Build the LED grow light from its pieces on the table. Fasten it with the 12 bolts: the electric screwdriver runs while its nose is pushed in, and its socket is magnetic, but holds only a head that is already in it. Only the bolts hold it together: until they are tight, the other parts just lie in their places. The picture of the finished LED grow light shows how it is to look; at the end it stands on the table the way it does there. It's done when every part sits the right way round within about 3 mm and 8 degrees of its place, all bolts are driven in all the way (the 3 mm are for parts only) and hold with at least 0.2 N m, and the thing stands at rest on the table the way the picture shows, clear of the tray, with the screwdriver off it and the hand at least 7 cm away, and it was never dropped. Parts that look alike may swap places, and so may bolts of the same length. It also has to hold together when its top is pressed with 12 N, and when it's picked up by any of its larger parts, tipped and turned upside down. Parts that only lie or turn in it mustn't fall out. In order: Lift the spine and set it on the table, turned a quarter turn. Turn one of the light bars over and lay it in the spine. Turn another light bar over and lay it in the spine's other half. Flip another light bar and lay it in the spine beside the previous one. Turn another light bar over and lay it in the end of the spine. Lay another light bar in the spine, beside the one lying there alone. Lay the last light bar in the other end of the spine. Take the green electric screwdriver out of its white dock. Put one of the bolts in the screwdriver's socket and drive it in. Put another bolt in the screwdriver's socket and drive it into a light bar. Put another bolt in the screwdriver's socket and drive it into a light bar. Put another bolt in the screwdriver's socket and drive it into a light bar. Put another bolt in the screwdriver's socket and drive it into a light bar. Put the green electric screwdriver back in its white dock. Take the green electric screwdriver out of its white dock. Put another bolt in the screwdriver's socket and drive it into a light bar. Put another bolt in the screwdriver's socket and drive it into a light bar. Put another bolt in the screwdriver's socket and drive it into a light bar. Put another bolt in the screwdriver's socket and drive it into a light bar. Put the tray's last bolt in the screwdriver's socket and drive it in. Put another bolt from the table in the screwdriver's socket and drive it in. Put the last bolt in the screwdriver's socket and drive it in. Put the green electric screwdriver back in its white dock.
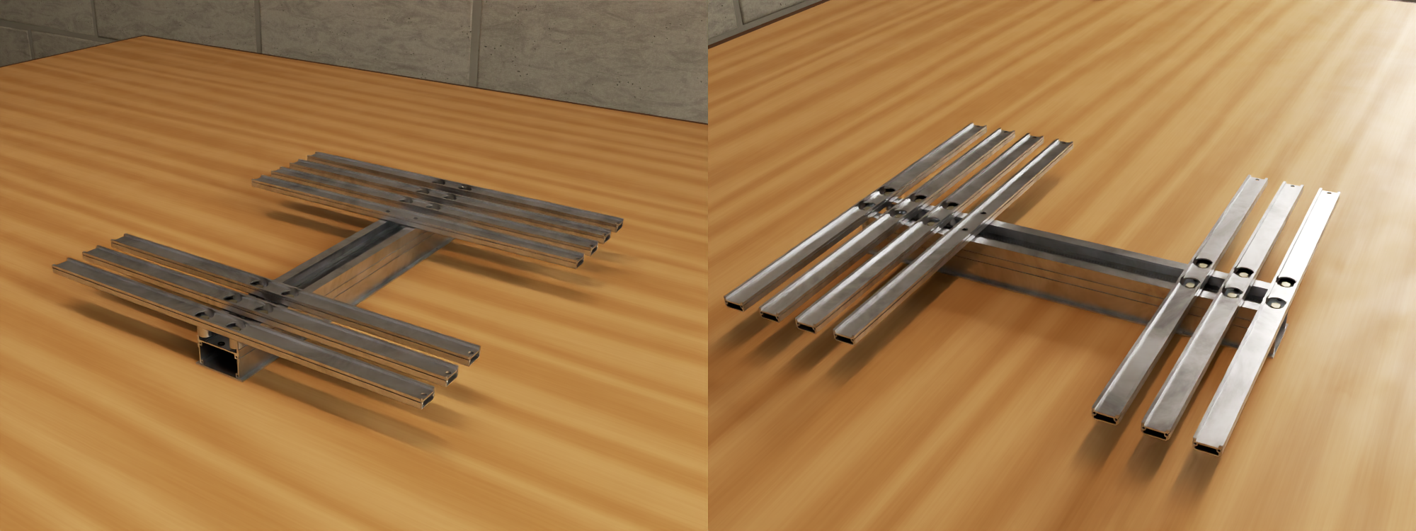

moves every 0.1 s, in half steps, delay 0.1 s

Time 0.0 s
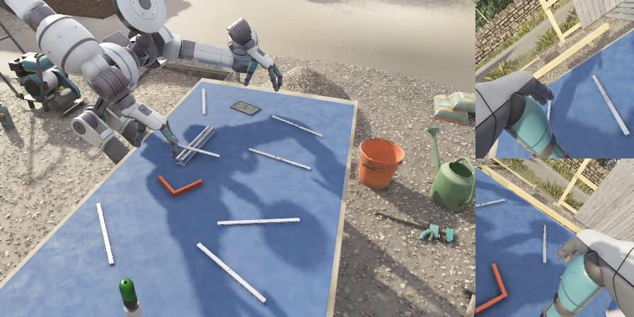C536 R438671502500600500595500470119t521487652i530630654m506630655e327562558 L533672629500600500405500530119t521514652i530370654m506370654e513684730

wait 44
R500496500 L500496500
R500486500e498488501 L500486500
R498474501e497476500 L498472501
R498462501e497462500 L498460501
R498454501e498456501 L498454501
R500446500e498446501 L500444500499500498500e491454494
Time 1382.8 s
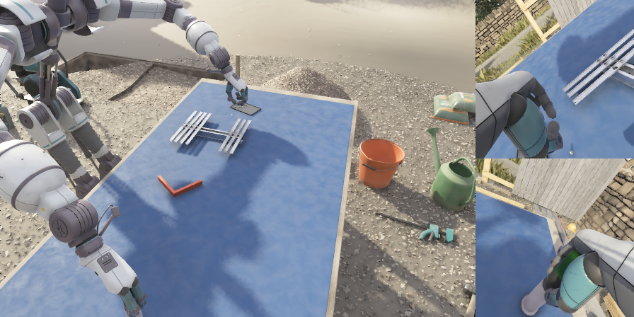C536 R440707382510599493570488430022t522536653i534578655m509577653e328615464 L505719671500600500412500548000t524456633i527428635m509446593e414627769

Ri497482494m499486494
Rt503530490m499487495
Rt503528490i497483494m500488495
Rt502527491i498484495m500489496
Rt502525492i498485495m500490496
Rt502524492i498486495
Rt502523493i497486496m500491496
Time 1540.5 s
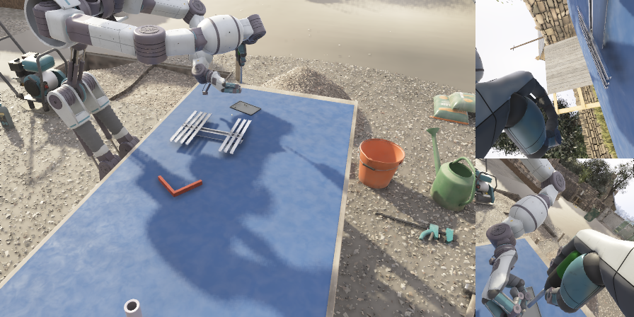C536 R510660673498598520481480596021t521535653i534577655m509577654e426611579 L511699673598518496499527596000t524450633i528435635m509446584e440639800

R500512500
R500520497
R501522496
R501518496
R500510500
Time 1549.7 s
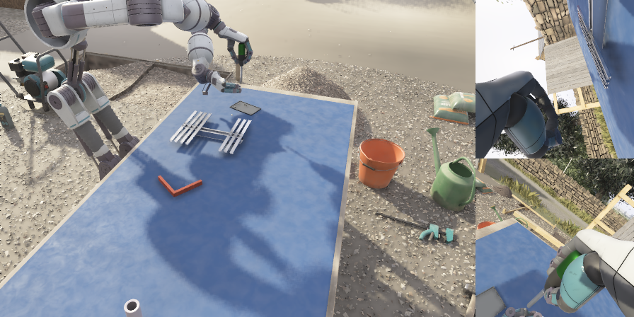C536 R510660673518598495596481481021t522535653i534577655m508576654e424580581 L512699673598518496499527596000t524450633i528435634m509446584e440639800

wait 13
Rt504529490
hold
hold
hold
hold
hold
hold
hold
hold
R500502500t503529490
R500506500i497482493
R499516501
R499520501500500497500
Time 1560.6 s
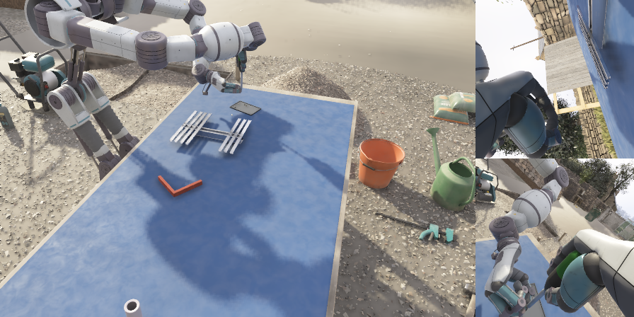C536 R511667672498598519481481596021t521536653i534577654m509576654e426616580 L512699673598518496499527596000t524449633i528435635m509445583e441639800

R500488500
R500482500 Lt501497498
R500474500t505529490
R500472500 Lt501496498i500503499
R500476500 Lm500500499
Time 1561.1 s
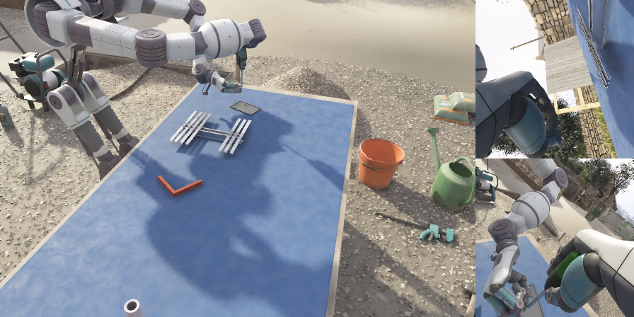C536 R511662672498598519481481596021t521535653i534577654m509576654e426614580 L512699673598518496499527596000t524449633i528435635m509445583e441639800

R500484500 Lt501495497i501504498m500500498
R500490500t504530490 Lm500500497
Ri497481493
Lm500500498
hold
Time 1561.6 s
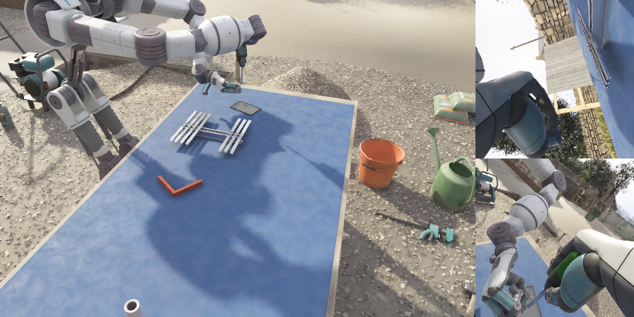C536 R511660672498598519481481596021t521536653i534577654m509576654e426613580 L512699673598518496499527596000t524449633i528436635m509445580e441639800

hold
Rt505529490
Ri496482493m500491496
hold
hold
Lm500499499
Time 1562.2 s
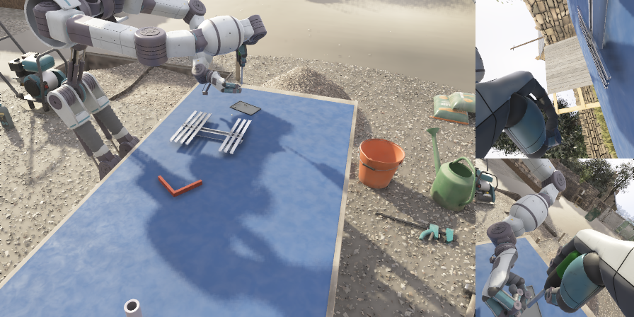C536 R511660672498598519481481596021t522535653i534577654m509576654e426613580 L512699673598518496499527596000t524449633i528436635m509445579e441639800

Rt504530490
Rm500490496
hold
hold
hold
hold
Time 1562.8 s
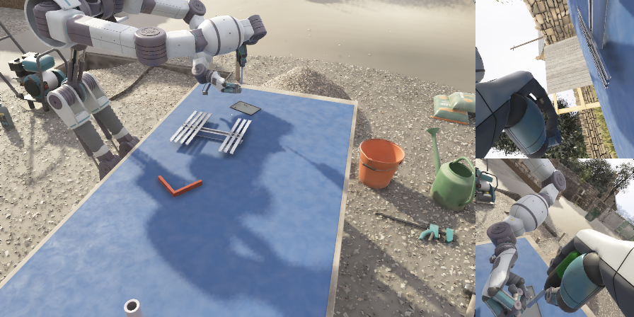C536 R511660672498598519481481596021t521535653i534577654m509576654e426613580 L512699673598518496499527596000t524449633i528436635m509444579e441639800

Rt504529490
Rm499491496
hold
hold
Rt505530490m500490496
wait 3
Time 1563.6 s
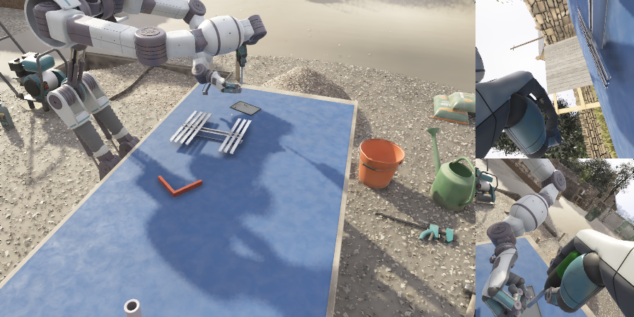C536 R511660672498598519481481596021t522536653i534577654m509576654e426613580 L512699673598518496499527596000t524449633i528436635m509444579e441639800

hold
hold
hold
hold
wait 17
Rt504529490 Lt501493496i501506497m500501501
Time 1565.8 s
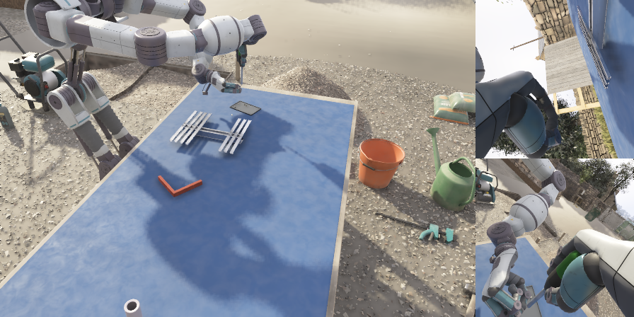C536 R511660672498598519481481596021t522536653i534577654m509576654e426613580 L512699673598518496499527596000t524449633i528436635m509444579e441639800

R500492494 Lt502487492i502511493m500501502
R501484487e498488493 L500500500t503480488i503517489
R501474473t504530490 L501500501502502504500t503481489
R499470458 L504502501502504510500t502487493i502512494
R494470437e482484464 L510504504505508521500t501494497i500505498m500500502
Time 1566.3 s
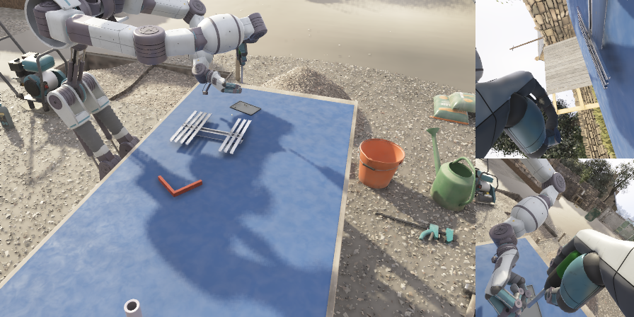C536 R511656668498598519481481596021t521536653i534577654m509576654e425611577 L512699673598521495499527596000t524448633i529436635m509445580e440638801

R488474423 L514508505507512531500t501498498i500501499m500501504
R473488417501506501500e463492432 L523508508510518542500t500500499i499499500m500501507
R462506423501512501500 L523516508513520551500t501496498i500503499m500500506
R448520435500518500500 L526512505512518555500t503484491i503514492m500500502e524414495
R442526448500524500500 L521510498510512556500t503483490i503515491m500500499e537406475
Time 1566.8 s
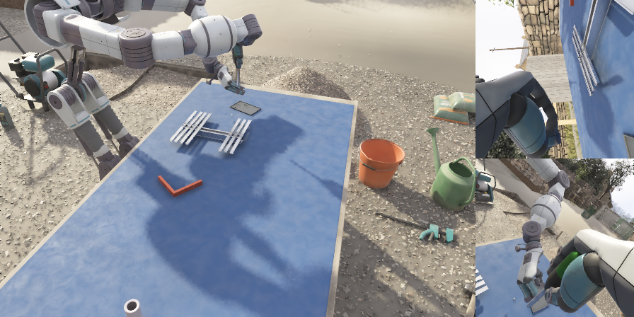C536 R502656648500598519490481598021t521536653i534577654m509576654e414610560 L517705674580558486504518598000t523448634i528436635m509446587e442624803

R437534462501530501500 L514508488509502555500t503488492i502509493m500500499e547404453
R435538472501534501500 L506508479509492552500t501499497i500499498m500500503e553406435
R434538479500536500500 L498504468510478548500t501507499i499493500m500500506e558406415
R433542478500538500500e421494426 L489508459513468548500t501508500i499492501m500501504
R433540478503538500500 L484506452514462546500m500500503e555416389
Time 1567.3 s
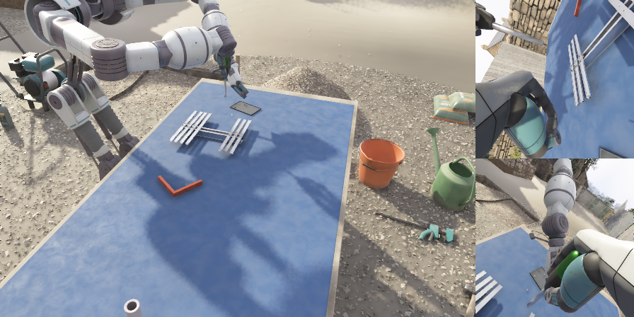C536 R488665642505598518517482597021t521536653i534577654m509576654e395611539 L516708669554584497487511599000t524453633i527430635m509446592e454602787

R429540477503540500500 L484506450514458546500e545446397
R427542478500540500500 L481512450514456546500e537484408
R429542480500540500500 L480512448514456546500e532512420
R433540481501540499500 L482510452513456545500e527518424
R433542481501538499500 L482514455513458545500
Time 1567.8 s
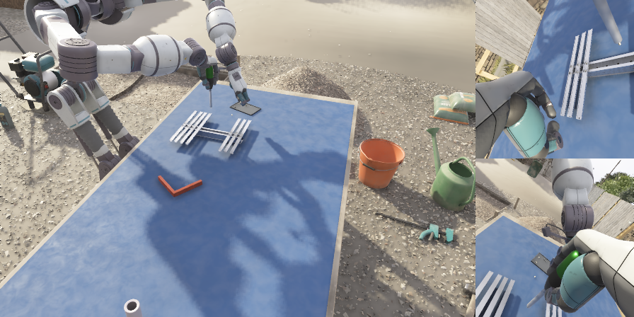C536 R471676636511598515550481585021t521536653i534577654m509576654e376604525 L510712658513597520452488587000t524456633i527427635m509446593e463599765

R433540481500536500500 L484512455510464539500
R436536481501536501500e440526471 L484510455507474534500
R440536485501534501500 L480514457502488527500
R450530486500528500500e441570478 L477512454495504520500
R463520490499522499500 L473512453489522512500
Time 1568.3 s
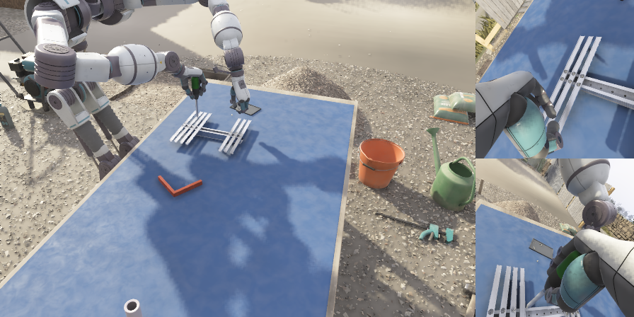C536 R456686631515598512572481566021t521536653i534577654m509576654e362612518 L504714646482595524444470577000t524456633i527427635m509446593e467602751

R474514492500516500500 L470516456480538503500
R486508498500510500500 L468518456474548498500
R494502500 L469516457470554494500e495558520
Ri497482494 L470516456469556492500
L472516457470556494500
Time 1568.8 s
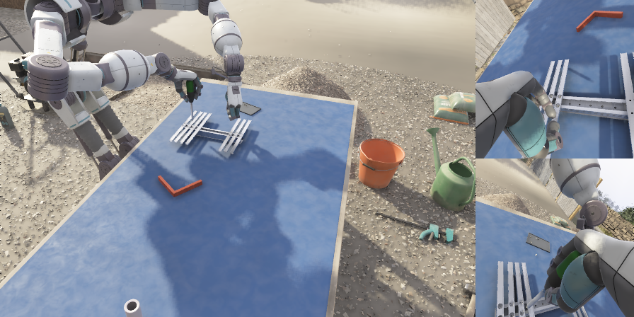C536 R452688630516598511577481560021t521536653i534577655m509576654e357617517 L496719633492599508485491598000t524456633i527427635m509446593e466615753

L470518456470554494500
Rt504529490 L472518457472552495500
L475522463474546495500e483584492
Rm500491496 L481526471479538496500
Rt504528491 L487528479484526496500
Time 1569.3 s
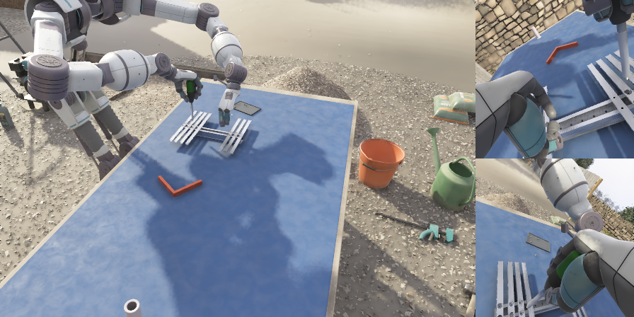C536 R452688630516598511577480560021t521536653i534577655m509576654e357617517 L490723623496599491522510597000t524456633i527427635m509446593e463636752

L491532489491516497500
L497524494
Ri497483494 L500516497
L500510500
hold
